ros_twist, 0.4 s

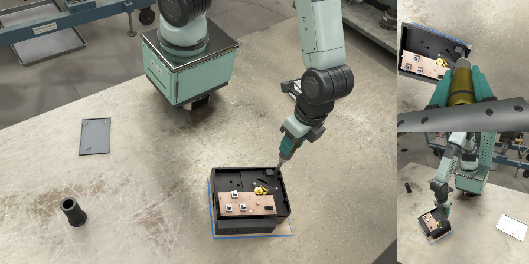R 473 -7 220, -1 3 -100, 0 100 3, 34. Camera 662 -489 829, -46 40 -80, 57 82 8

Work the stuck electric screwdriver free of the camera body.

twist: {linear: {x: 0.000, y: 0.000, z: 0.000}, angular: {x: 0.00, y: 0.00, z: 0.00}}
gripper: {position: 0.024}
